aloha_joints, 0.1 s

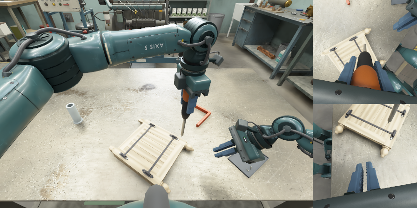R joints 19 67 -33 117 -86 61 -68, 380 -215 124, 11 62 -78, 98 6 19, 9. L joints 99 -4 -89 70 -82 93 -1, 455 -98 276, 0 -2 -100, -97 -26 0, 37. Torso joints 402. Base. Head 0 41. Camera 114 0 578, 75 0 -66, 0 -100 0
[1.724, -0.068, -1.554, 1.220, -1.426, 1.615, -0.018, 0.33, 0.329, 1.178, -0.584, 2.043, -1.495, 1.070, -1.187, 0.08, 0.402, 0.000, 0.000, 0.000, 0.000, 0.716]

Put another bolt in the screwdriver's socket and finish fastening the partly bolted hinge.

[1.704, -0.038, -1.571, 1.142, -1.449, 1.604, -0.128, 0.25, 0.371, 1.205, -0.621, 2.023, -1.603, 1.172, -1.548, 0.08, 0.402, 0.000, 0.000, 0.000, 0.001, 0.716]
